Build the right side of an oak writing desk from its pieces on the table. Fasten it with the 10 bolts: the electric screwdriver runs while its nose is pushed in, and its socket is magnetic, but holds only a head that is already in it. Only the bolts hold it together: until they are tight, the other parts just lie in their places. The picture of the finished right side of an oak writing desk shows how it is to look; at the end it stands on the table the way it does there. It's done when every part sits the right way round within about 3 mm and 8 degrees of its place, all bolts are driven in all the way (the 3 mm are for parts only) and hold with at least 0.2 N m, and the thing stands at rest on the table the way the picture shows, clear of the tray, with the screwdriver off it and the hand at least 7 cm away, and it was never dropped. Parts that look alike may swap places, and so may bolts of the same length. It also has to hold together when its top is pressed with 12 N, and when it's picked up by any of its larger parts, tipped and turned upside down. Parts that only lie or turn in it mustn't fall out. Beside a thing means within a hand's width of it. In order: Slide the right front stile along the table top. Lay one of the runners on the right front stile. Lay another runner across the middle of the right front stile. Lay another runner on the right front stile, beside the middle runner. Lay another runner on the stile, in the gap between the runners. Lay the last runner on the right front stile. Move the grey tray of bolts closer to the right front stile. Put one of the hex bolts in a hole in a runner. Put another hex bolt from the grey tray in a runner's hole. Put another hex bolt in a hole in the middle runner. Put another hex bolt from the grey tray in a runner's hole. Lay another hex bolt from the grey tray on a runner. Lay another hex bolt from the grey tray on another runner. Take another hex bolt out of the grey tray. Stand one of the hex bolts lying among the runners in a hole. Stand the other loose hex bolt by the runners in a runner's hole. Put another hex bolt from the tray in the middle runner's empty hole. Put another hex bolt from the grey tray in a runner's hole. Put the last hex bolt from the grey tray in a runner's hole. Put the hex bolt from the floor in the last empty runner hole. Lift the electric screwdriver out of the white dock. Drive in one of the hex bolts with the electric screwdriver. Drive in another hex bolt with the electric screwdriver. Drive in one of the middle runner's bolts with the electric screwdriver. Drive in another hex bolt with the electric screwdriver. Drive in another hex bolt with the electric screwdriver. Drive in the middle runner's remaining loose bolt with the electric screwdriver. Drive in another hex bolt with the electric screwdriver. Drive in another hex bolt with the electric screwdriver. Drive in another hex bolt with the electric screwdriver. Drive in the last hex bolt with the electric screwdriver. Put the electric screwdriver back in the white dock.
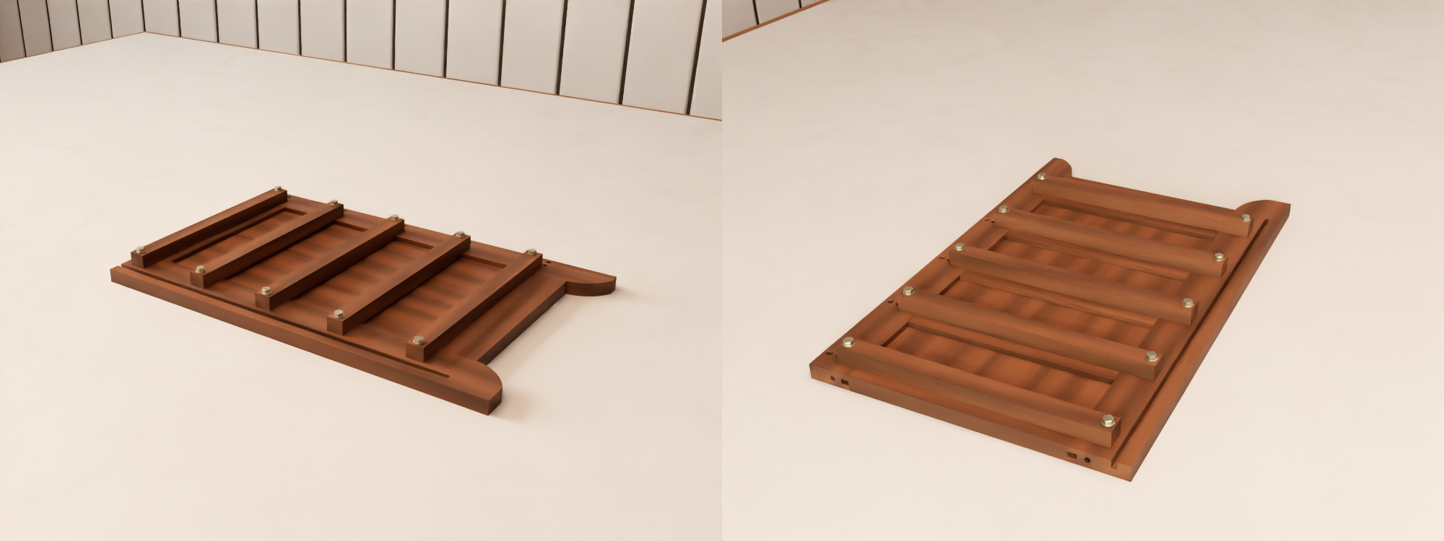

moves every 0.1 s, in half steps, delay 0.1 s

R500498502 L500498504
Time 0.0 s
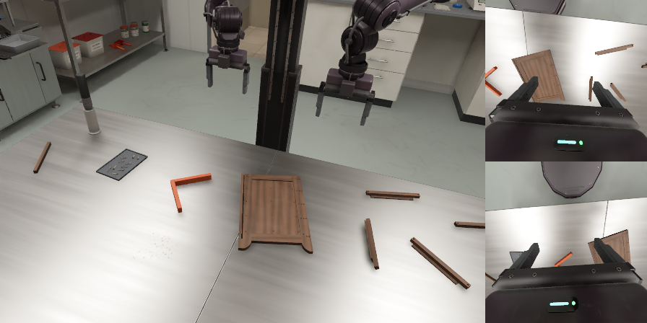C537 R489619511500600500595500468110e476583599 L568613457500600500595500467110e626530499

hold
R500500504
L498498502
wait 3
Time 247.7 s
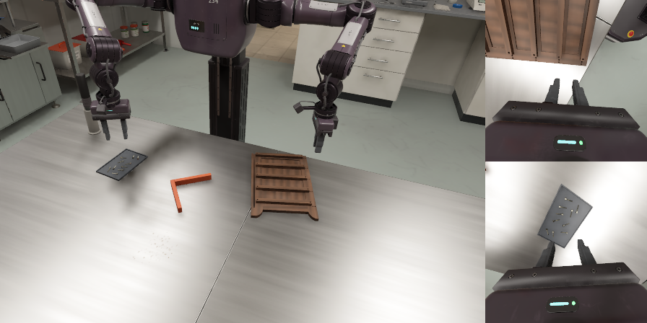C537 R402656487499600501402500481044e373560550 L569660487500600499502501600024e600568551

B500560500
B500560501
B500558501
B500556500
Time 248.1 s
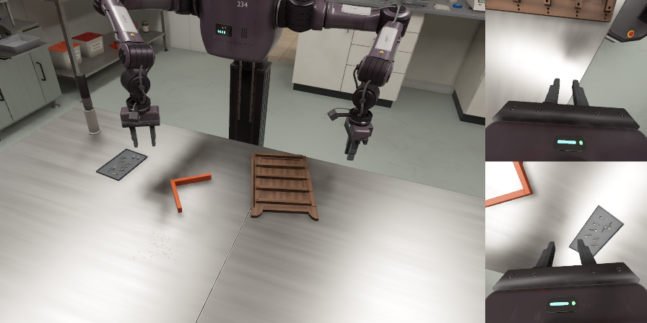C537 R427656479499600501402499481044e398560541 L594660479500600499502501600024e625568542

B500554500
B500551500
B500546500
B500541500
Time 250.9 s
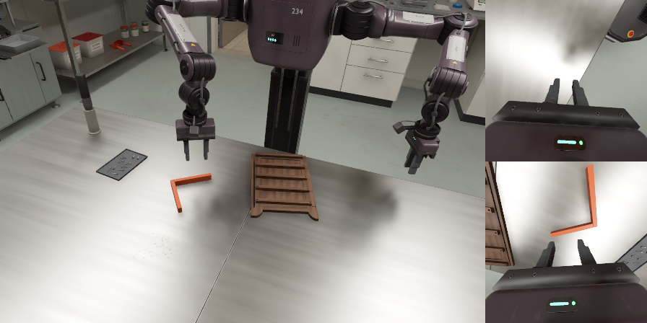C537 R467657465499600501402499482044e438560527 L636660465500600499502501600024e666568528

R426508525500518500540
R414510528498522500539
R410510527498524500500
R410508527500526500500
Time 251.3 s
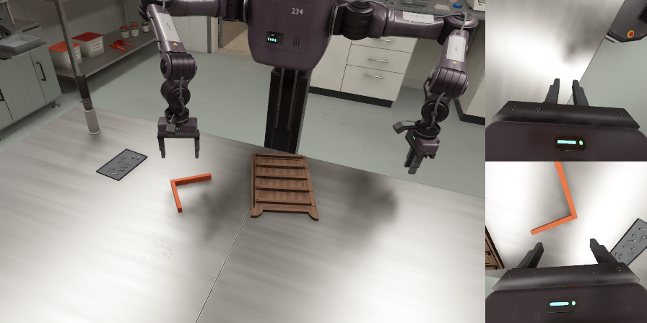C537 R452658469499600501400499496100e431561535 L636660465500600499502501600024e666568528

R406508527500526500500
R406510527500524500500
R406510527500524500500
R406510527500524500500
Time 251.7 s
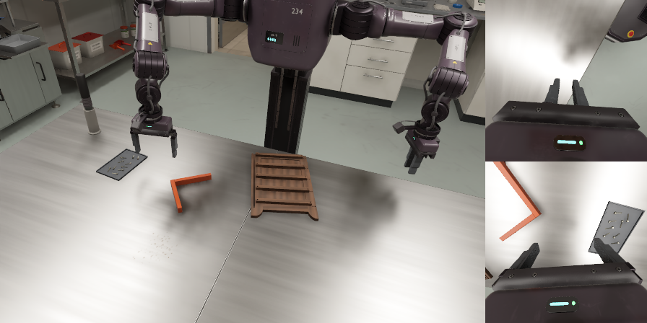C537 R429661475500600501402500518110e423564544 L636660465500600499502501600024e666568528

R406510525500524502500e492504513
R410508523500524502500
R421504520500522500500
R435506518500518500500
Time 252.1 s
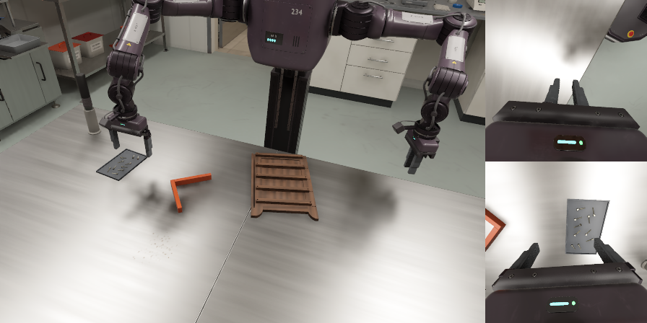C537 R411663480500600501406499533110e422565547 L636660465500600499502501600024e666569528

R454506512500512502500
R473502509500506500500
R487498504500502500500
hold
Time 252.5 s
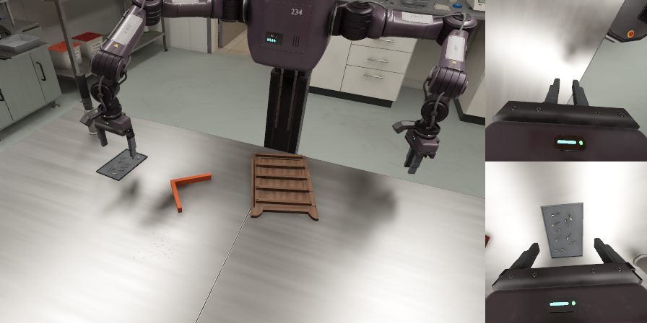C537 R400664482500600501409500543110e421566548 L636660465500600499502501600024e666569528

hold
hold
hold
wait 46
R500502502
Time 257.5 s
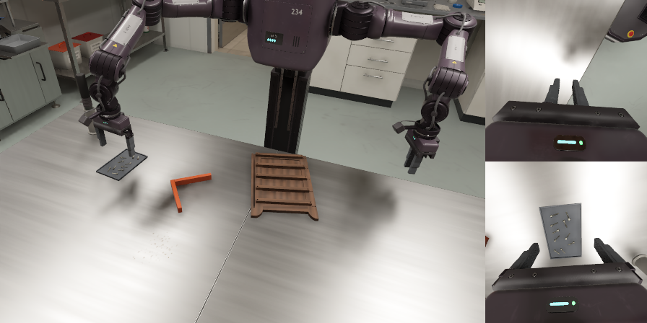C537 R400664482500600501410499543110e421566548 L636660465500600499502501600024e666569528

R502508500
R504518500
R506532501
R506542499
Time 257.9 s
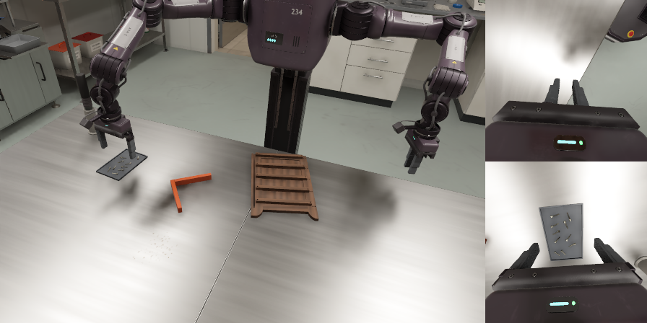C537 R400667482500600501410499543110e422568547 L636660465500600499502501600024e666569528

R506544499498500500500
R506538501
R504528502
R502518502
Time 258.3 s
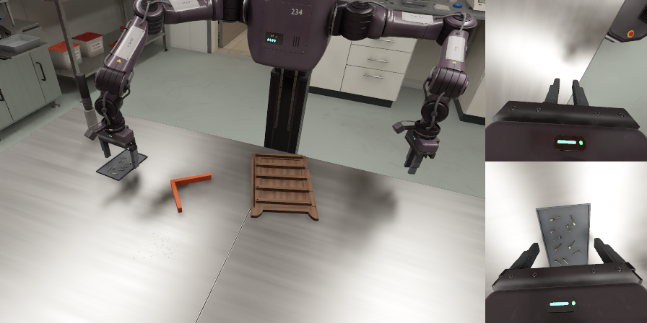C537 R402676481500600501410500543110e423572545 L636660465500600499502501600024e666569528

R502510502
R502506502
hold
hold
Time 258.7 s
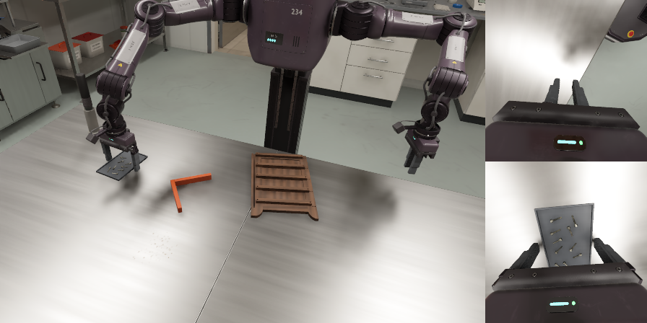C537 R402679481500600501410500543110e424574544 L636660465500600499502501600024e666569528

R500500504500500500460
R500500504500500500460
R500498502500500500460
R500498502500500500460
R502498500498500500490
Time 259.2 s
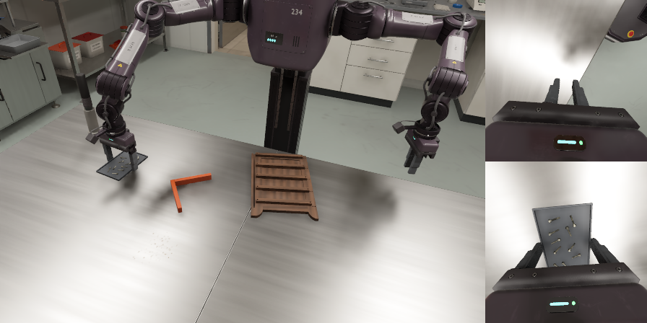C537 R401679482500600501410499543096e424574544 L636660465500600499502501600024e666569528

R502498500498500500490
R502498500500500500490
hold
hold
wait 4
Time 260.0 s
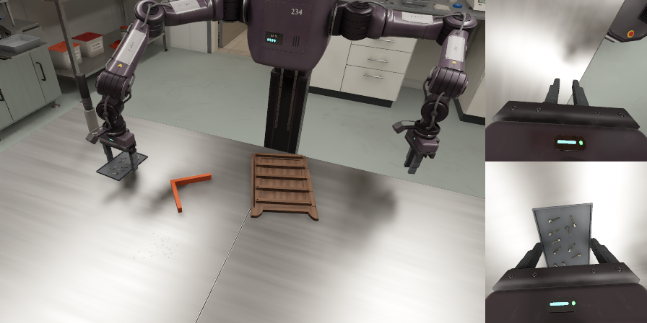C537 R402679482500600501410499543096e424574544 L636660465500600499502501600024e666569528

hold
hold
hold
hold
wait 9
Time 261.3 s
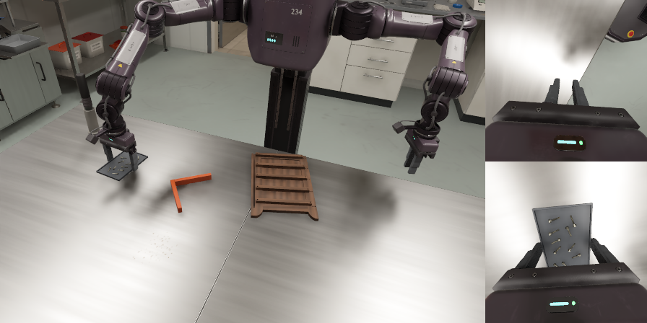C537 R402679482500600501409499542096e424574544 L636660465500600499502501600024e666569528

hold
hold
hold
hold
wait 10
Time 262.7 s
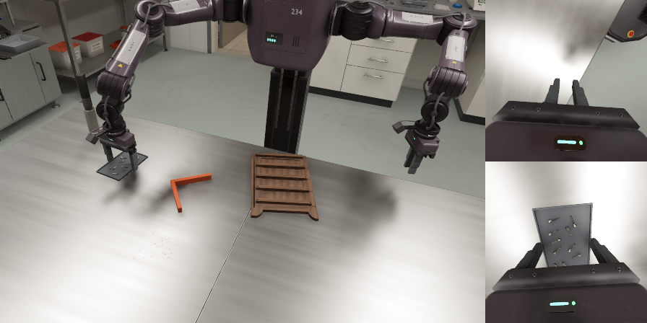C537 R402679482500600501410499543096e424574544 L636660465500600499502501600024e666569528

hold
hold
hold
hold
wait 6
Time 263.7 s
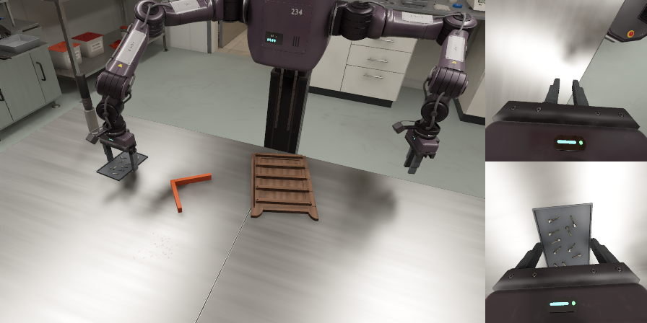C537 R402679482500600501409499543096e424574544 L636660465500600499502501600024e666569528

hold
hold
hold
hold
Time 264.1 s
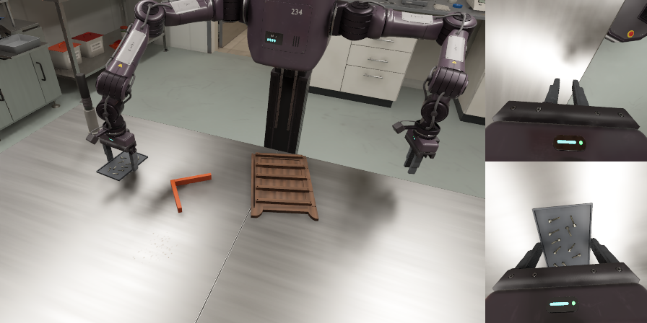C537 R402679481500600501410499543096e424574544 L636660465500600499502501600024e666569528

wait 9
R500496502
R500492502
R500484502
R500472502
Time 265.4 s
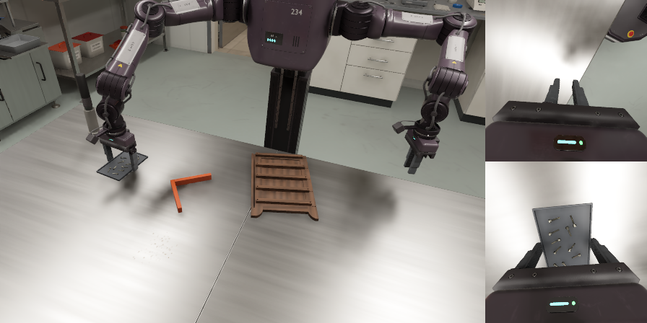C537 R402679481500600501410499543096e424574544 L636660465500600499502501600024e666569528

R505462505498502500500
R517456508498506500500
R533460510500512500500
R547472512500518500500
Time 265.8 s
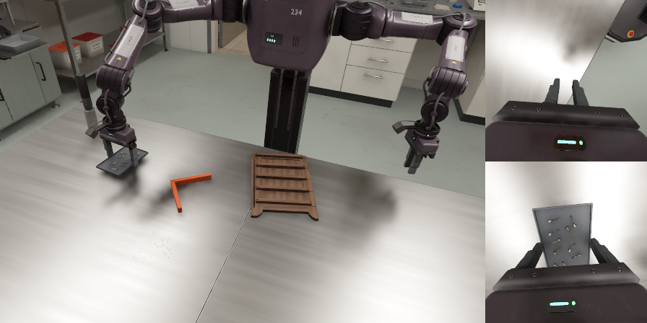C537 R403673482500600500410499545096e422571547 L636660465500600499502501600024e666569529

R561486516500522500500
R570492519500526500500e494496513
R576494520500528498500 Le497498492
R578494520500528498500e497502506
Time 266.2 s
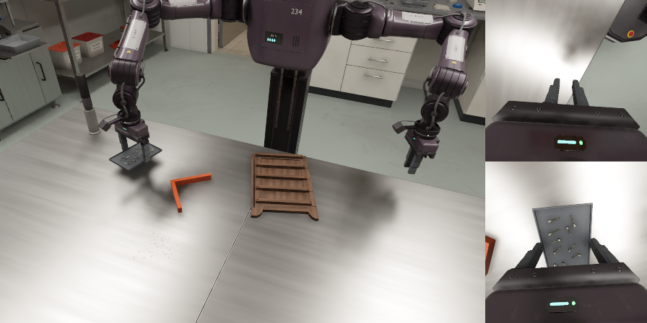C537 R415670485499600501419499559096e419569552 L636660465500600499502501600024e666568528

R576496522502528498500 Le499508496
R576494518500528500500e500502498
R577500526500528500500
R578492520498528500500
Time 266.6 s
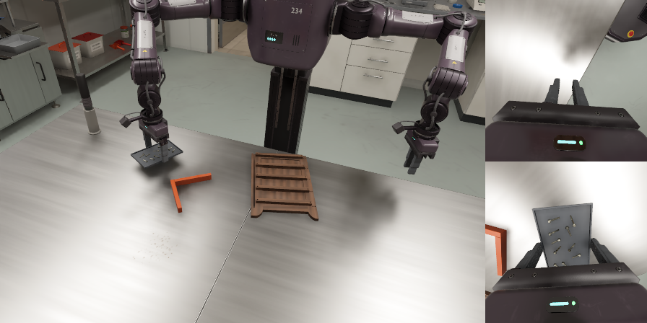C537 R432671489499600501434498575096e418571554 L636660465500600499502501600024e666569529

R576494520500528498500
R576496520502528498500
R570498517502526500500
R563502514500522500500e513506477
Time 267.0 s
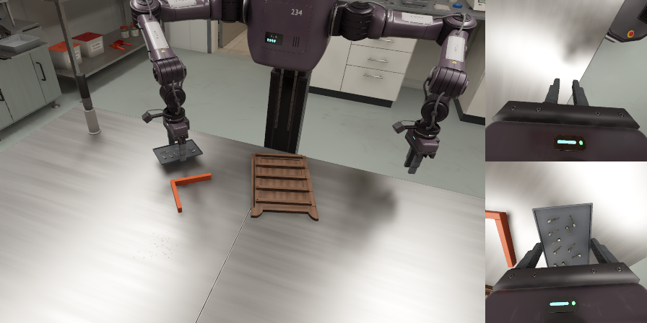C537 R449671493499600501453499588096e419573553 L636660465500600499502501600024e666569529

R547510512500516498500 Le499494492
R533516510498510498500e508510483
R517518510500506500500 Le499508496
R506510503e505506491
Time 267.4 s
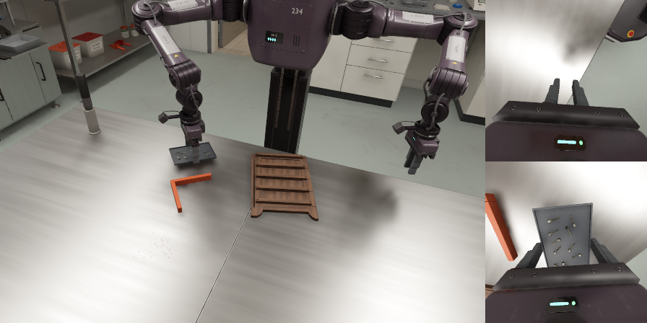C537 R460675495499600501465499593096e421575549 L636660465500600499502501600024e666570529

R500510502 Le497490492
R497512506e502514498
R498500500 Le499494492
R497500506500502500500
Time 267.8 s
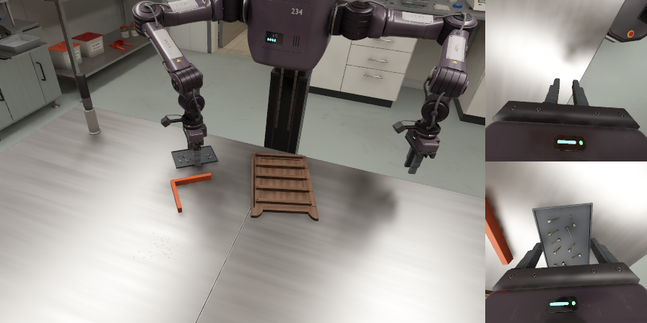C537 R461678495499600501465499594096e422576548 L636660465500600499502501600024e666569528

R498496504
hold
hold
hold
R500496502
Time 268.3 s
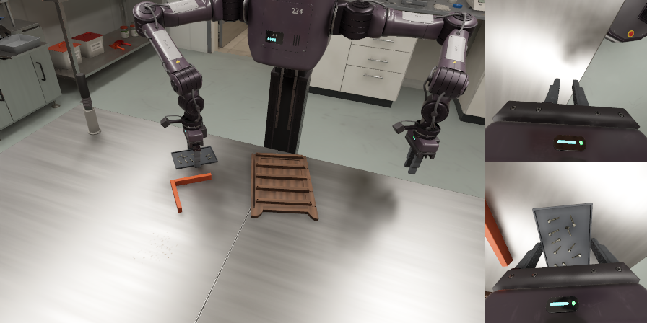C537 R460679495500600501466499594096e421577548 L636660465500600499502501600024e666568528

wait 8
R500502502500500500514
hold
hold
hold
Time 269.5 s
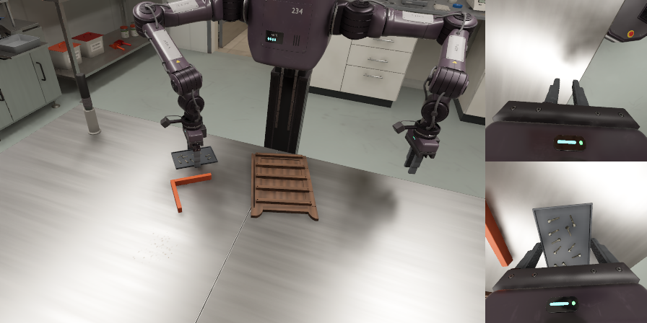C537 R460679495500600501466499594096e422577548 L636660465500600499502501600024e666568528

hold
hold
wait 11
R498496504
R498490502502498500500
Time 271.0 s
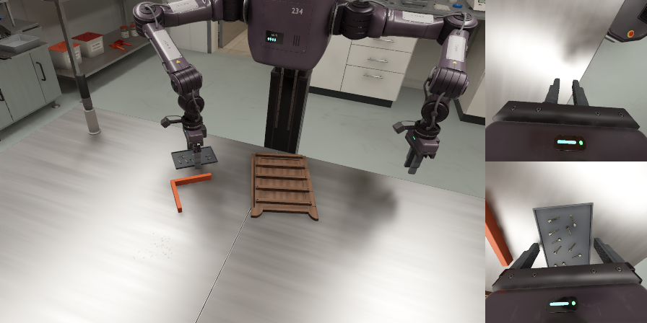C537 R461679495500600501466499594110e421577548 L636660465500600499502501600024e666569528

R496482501502492500500
R494480501500480500460
R492478499502466500460
R488480497502450502460
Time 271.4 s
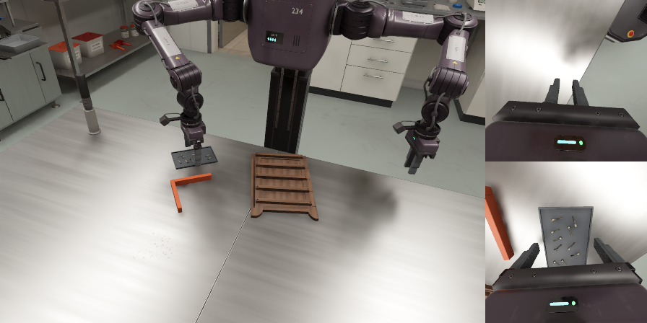C537 R460675495499600501456498590110e421575549 L636660465500600499502501600024e666569528

R485486492502434502500
R483494490504424500500
R483496490506420499460
R481494490506418499460e513480479
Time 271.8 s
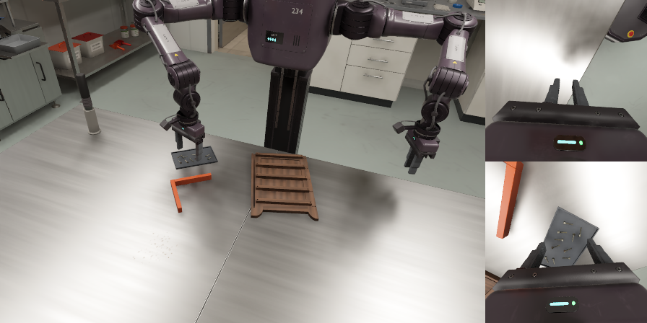C537 R457673493498600504417496556076e422572547 L636660465500600499502501600024e666569528

R481494490506416499460 Le499500496
R481494490504416499460
R481496492506418499460e512482481
R481494492506422497460
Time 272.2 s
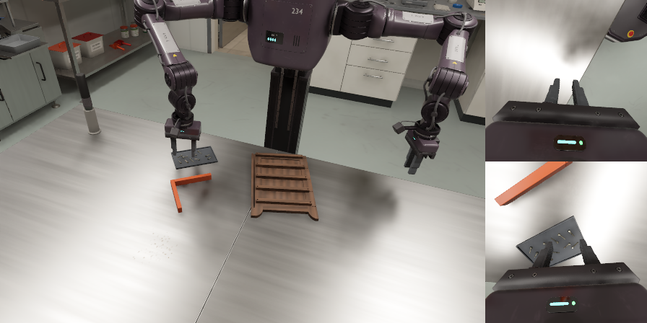C537 R453672490496600507400496496046e424569543 L636660465500600499502501600024e666568528

R485494492506434497473
R489494495504448499500
R490498499502464498500
R494498501500480498500
